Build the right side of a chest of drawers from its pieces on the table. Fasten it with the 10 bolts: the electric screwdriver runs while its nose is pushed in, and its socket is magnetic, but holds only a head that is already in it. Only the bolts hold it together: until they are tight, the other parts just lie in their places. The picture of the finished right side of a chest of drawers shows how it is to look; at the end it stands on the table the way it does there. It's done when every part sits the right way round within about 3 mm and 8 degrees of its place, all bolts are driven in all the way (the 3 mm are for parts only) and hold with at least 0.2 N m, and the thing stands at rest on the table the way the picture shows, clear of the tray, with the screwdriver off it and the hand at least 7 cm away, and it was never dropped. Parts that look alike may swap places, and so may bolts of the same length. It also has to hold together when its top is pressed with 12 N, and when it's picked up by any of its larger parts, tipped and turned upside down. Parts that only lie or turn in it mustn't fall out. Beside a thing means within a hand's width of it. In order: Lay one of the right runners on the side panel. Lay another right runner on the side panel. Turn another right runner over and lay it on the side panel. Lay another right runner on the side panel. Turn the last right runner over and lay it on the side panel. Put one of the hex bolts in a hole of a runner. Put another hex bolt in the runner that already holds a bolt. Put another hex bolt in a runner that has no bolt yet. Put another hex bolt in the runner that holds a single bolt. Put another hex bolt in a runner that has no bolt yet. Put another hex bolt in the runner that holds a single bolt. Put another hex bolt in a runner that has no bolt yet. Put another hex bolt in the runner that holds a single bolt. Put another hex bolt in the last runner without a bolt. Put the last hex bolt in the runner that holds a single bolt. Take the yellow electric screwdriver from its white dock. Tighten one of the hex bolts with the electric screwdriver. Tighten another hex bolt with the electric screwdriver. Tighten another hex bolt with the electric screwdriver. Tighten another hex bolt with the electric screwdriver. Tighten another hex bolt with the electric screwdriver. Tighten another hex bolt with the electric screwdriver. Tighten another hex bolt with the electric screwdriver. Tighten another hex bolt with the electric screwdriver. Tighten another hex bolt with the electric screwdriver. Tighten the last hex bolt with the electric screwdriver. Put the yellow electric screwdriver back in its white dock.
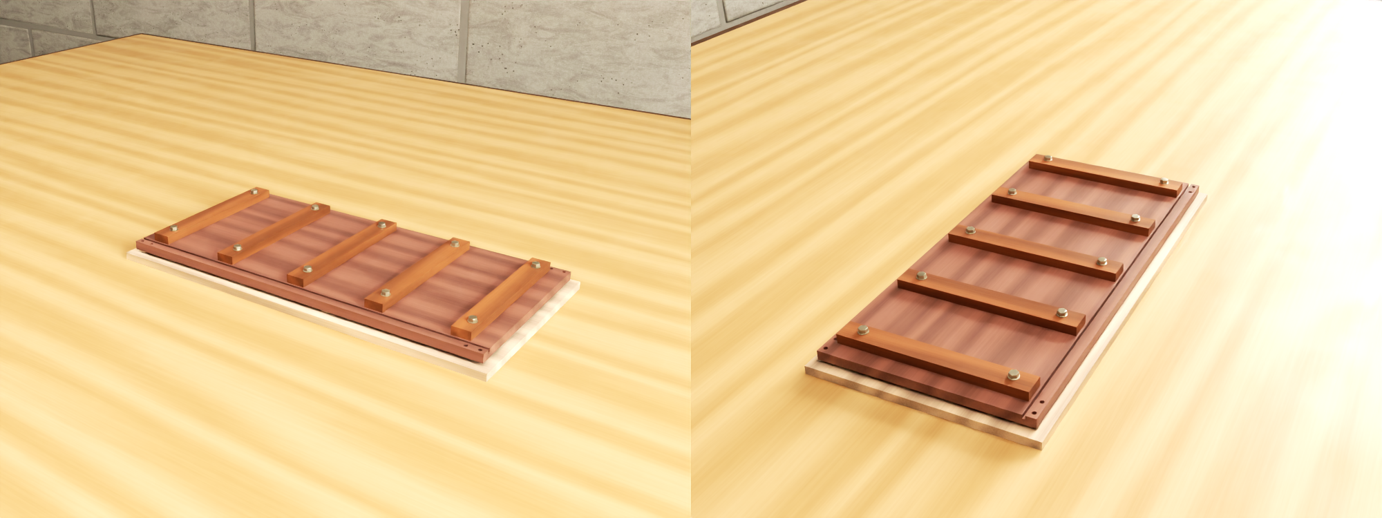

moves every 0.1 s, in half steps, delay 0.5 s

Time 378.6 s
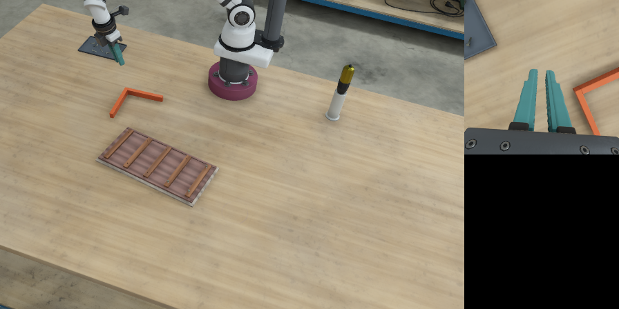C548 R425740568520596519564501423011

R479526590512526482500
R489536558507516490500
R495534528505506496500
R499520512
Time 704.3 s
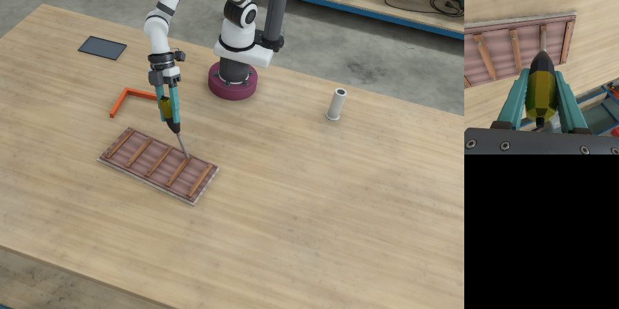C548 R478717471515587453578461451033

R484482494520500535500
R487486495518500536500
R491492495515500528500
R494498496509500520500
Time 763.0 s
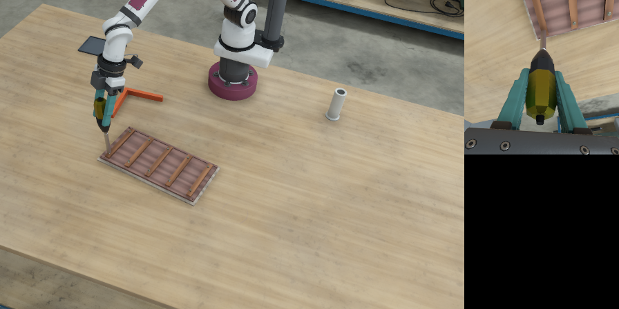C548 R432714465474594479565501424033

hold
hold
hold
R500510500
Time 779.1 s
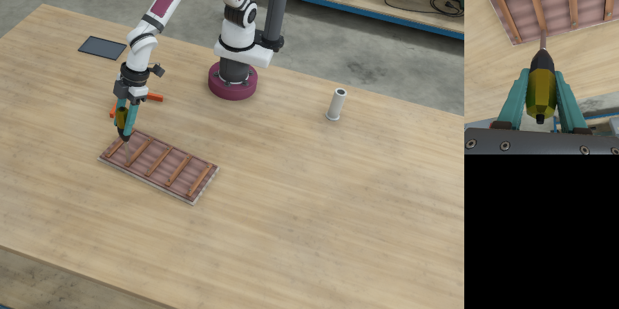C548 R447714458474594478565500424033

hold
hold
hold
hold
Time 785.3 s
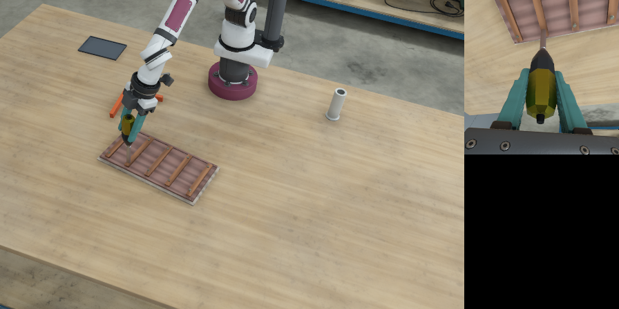C548 R451715453462592493563521426034

R506504493504498505500
R505498496
R503494497
R502488495
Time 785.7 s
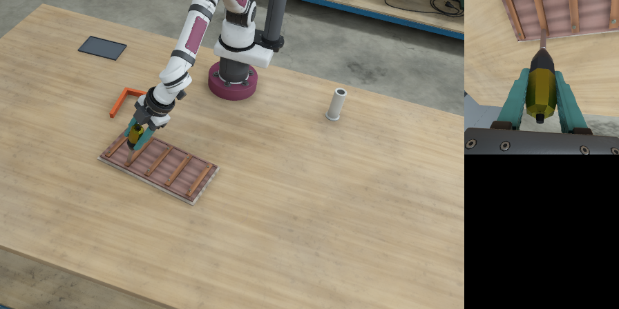C548 R455716449451587504560538429033

R502484495
R505478496497500497500
R505474498491500491500
R508474503481500482500
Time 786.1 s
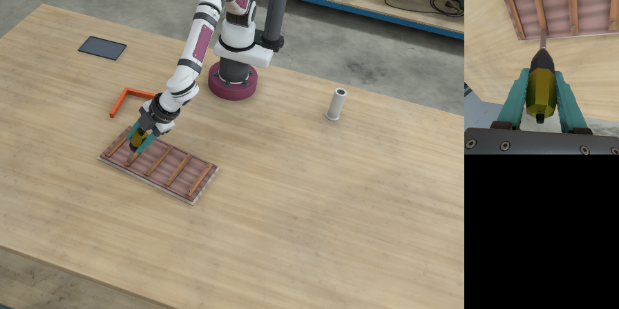C548 R456716448449586506560540431033

R508478507473502475500
R509482511470502472500
R508486514473500473500
R508494512478500479500
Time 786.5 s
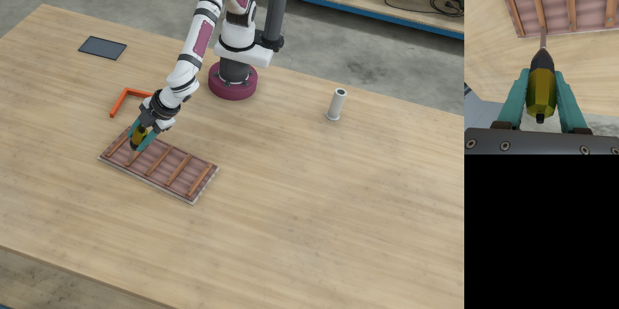C548 R457712447452588503561536429033

R505500506485500487500
hold
hold
hold
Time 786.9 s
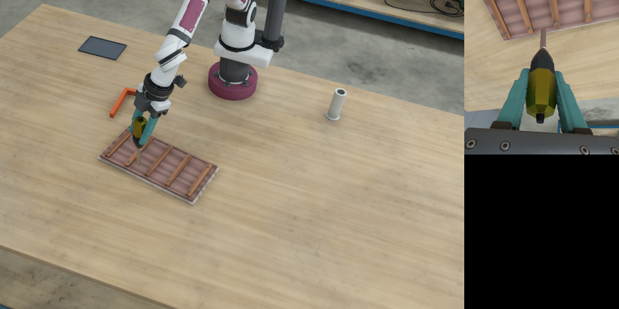C548 R459709449471594483565506424033

hold
hold
hold
hold
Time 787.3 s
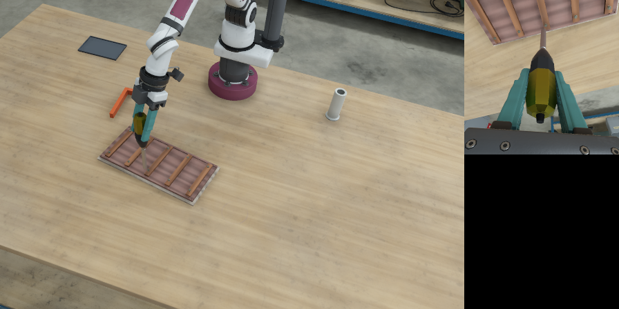C548 R460709450474594479565501424033

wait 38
R505502502
R513506505
R513508505497500499500
R508508503
R503508501
R500506500
R500506500
R500508500
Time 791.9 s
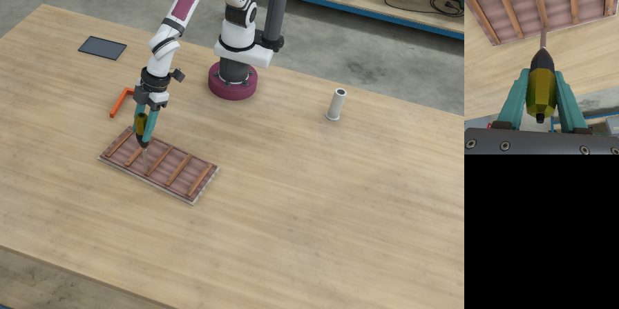C548 R461710451474594478565501424033

hold
R500506500
hold
R501508502
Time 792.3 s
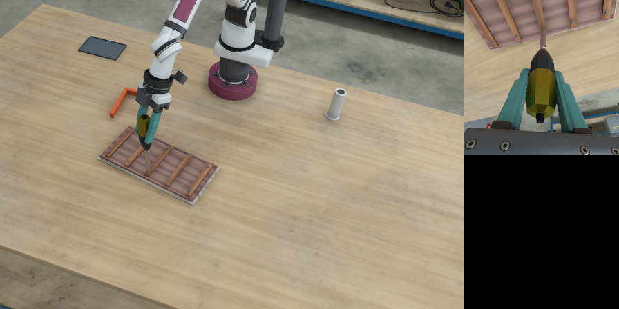C548 R462712451475594478565500424033

hold
hold
R500508500
R500508500500500500500
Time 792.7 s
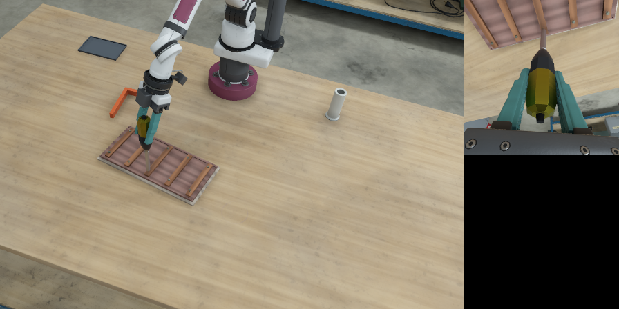C548 R461712451474594478565500424033

hold
hold
R500508500
hold
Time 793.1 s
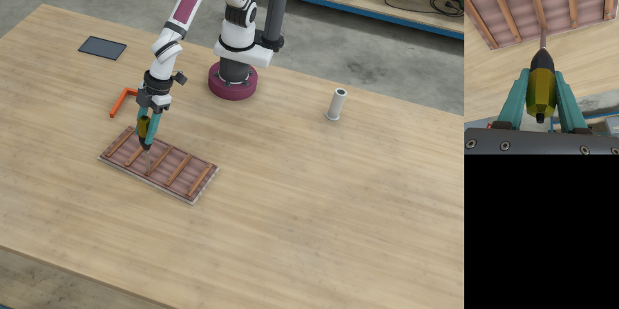C548 R462713451474594478565500424033

R500508500
hold
hold
hold
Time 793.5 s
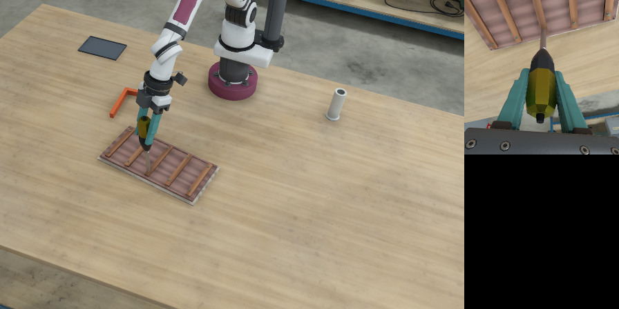C548 R462713451474594478565500424033

R500508500
hold
R501508502
hold
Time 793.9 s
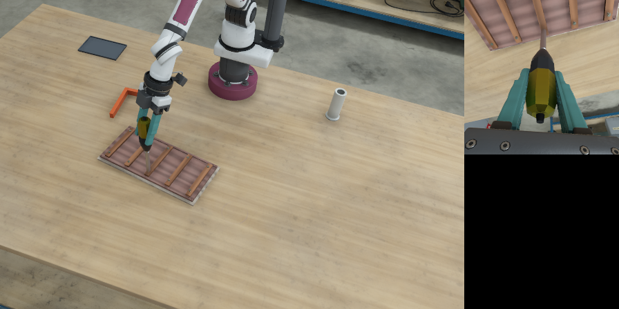C548 R462714451474594478565500424033

R500508500
hold
hold
R500508500
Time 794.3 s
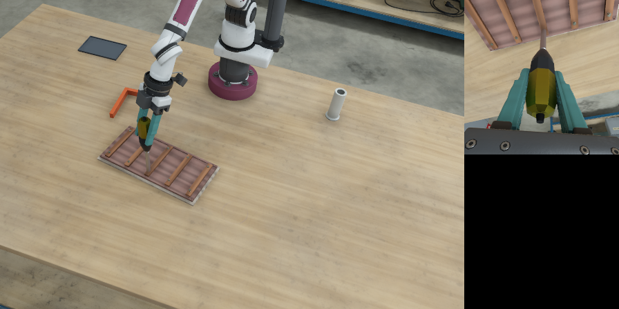C548 R462714451474594478565500424033

hold
R500508500
hold
R501510502
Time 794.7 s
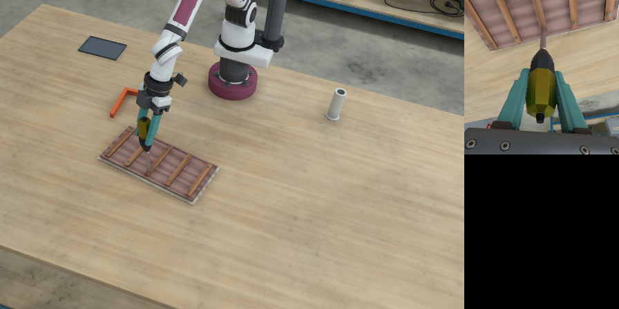C548 R462714451474594478565500424033

hold
R500508500
hold
hold
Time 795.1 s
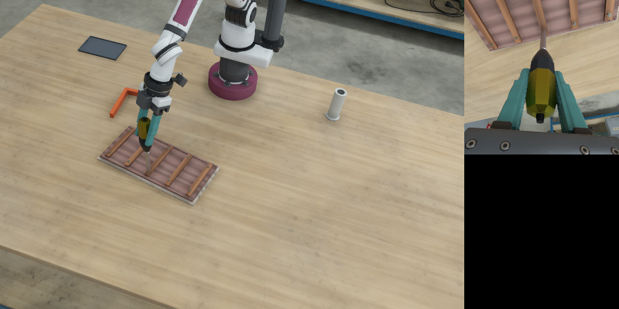C548 R462714451474594478565500424033

hold
hold
R500510500
hold
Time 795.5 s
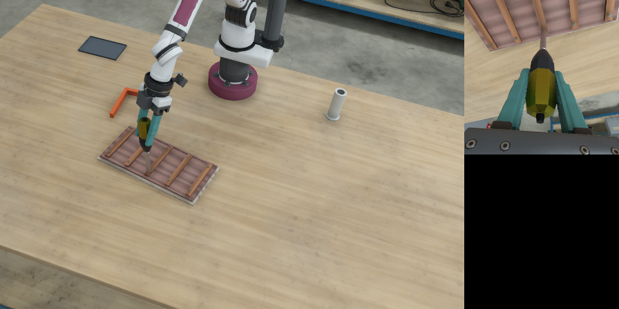C548 R462714451474594478565500424033

hold
hold
hold
hold
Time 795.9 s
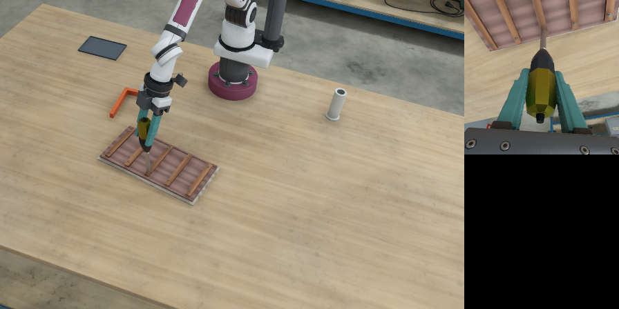C548 R462715451474594478565500424033

R500510500
hold
hold
hold
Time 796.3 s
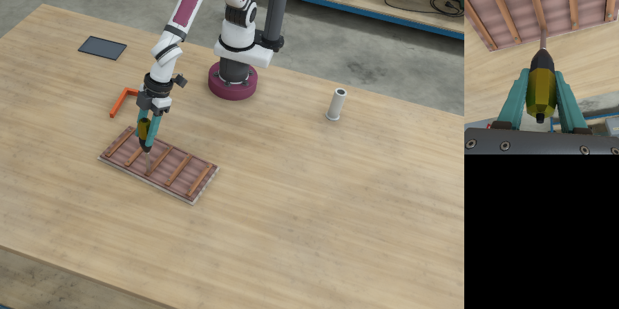C548 R462715451474594478565500424033

hold
hold
R501510502
hold
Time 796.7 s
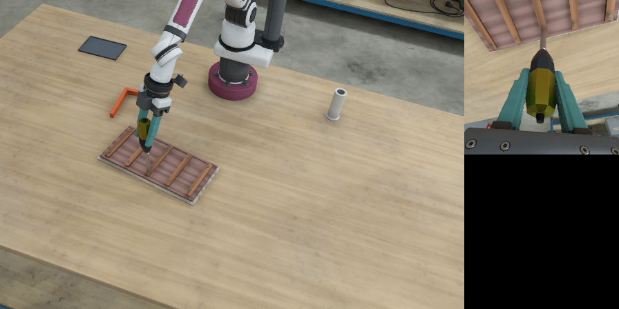C548 R462715451474594478565500424033

hold
R500510500
hold
hold
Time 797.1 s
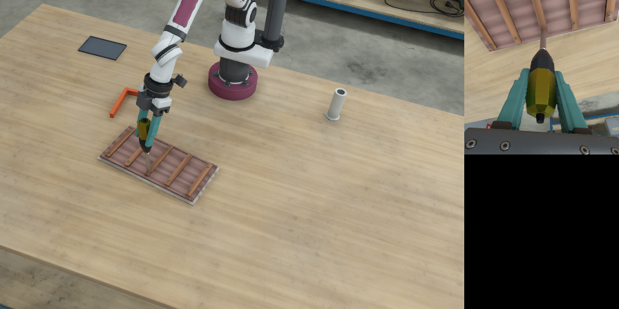C548 R462715451474594478565500424033

hold
hold
hold
hold
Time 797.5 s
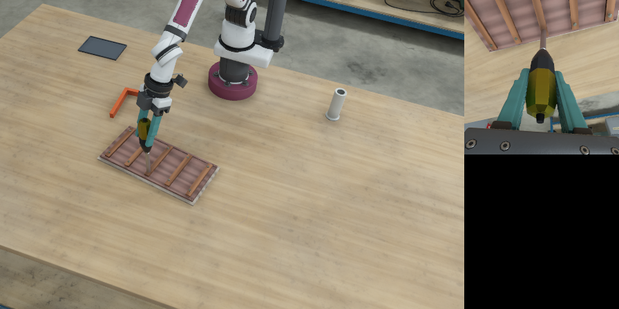C548 R462715451474594478565500424033

hold
hold
hold
hold
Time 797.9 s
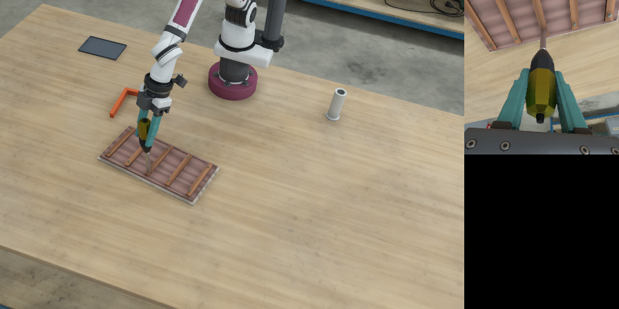C548 R462715451474594478565500424033

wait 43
R500506500
R501502502
R501500502
R500498500
R501498497503500501500
R506500493503500503500
R510500489507500506500
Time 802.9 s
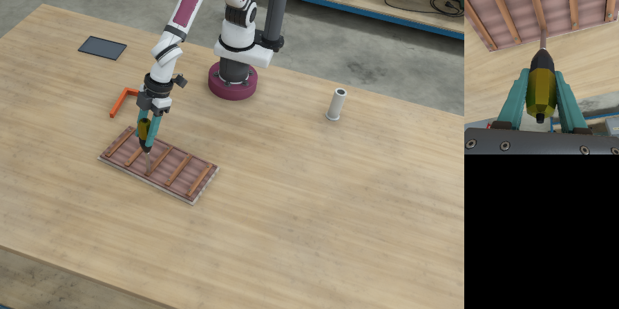C548 R462715451474594478565500424033

R516502482511500510500
R521502478512500512500
R524504476515498513500
R525504473515498515500
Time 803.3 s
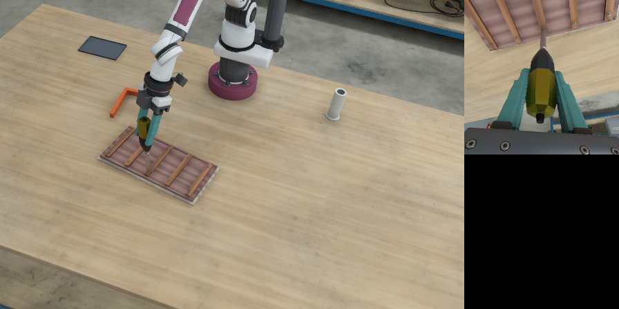C548 R462714450473594479565502424033

R523508472515500515500
R520508476514500516500
R517506479513498514500
R512506484509498509500
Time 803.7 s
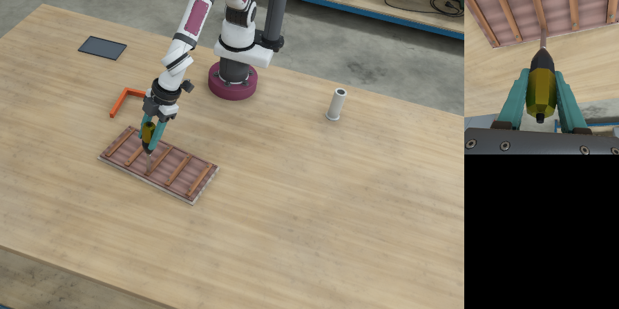C548 R465714447465593489564516425033

R507504490505498506500
R506502493502498505500
R502496495
R502490495
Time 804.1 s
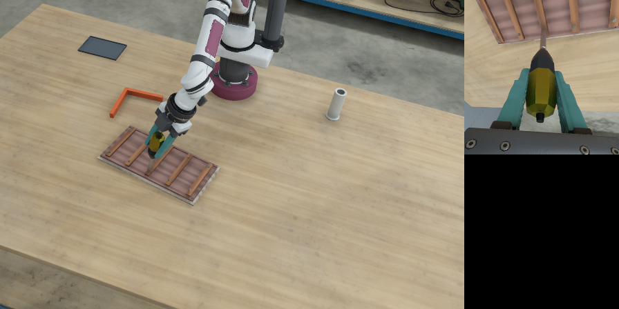C548 R470715442452588503561536429033

R502486495
R505484498497500499500
R507478497495498494500
R509474500487496486500
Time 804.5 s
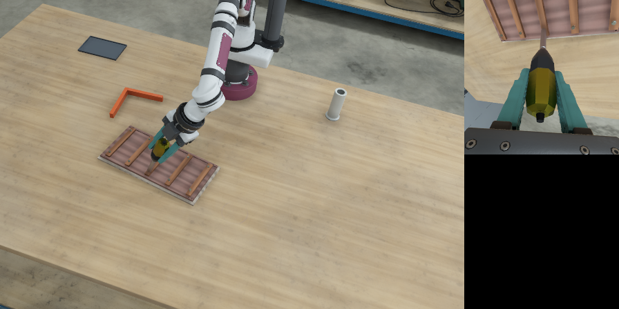C548 R471716441449586506560541431033

R510474507479492479500
R509478511473490473500
R510482513472488471500
R509488511477490473500
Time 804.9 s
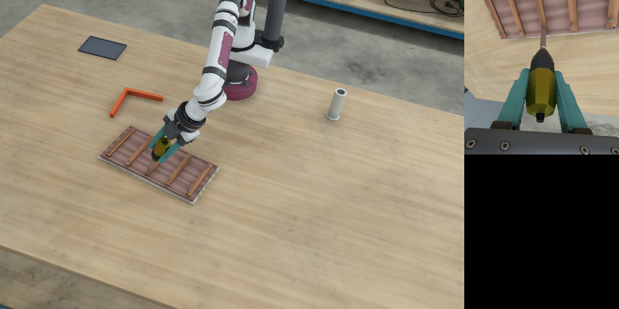C548 R472713440450586504560539430033

R506498508485492481500
R502504505491496489500
R501502502496498495500
R500498500
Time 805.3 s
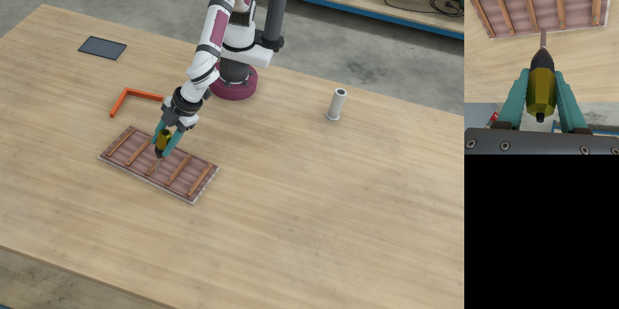C548 R474709441467593484570513430033

hold
hold
hold
hold
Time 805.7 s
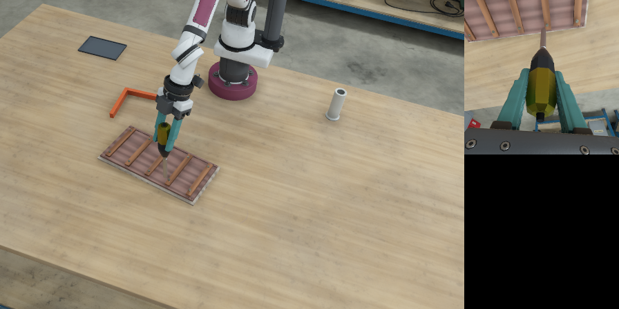C548 R475709442477594475574500432033

hold
hold
hold
hold
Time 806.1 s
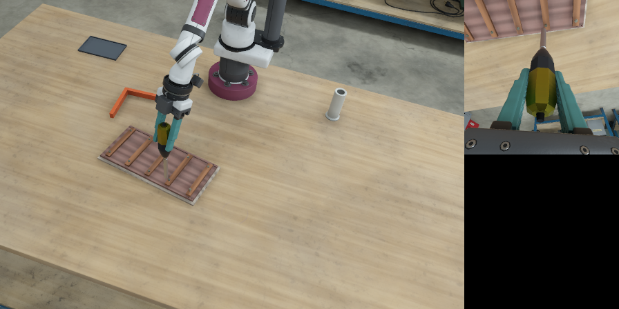C548 R475709442477594475574500433033

hold
hold
hold
hold
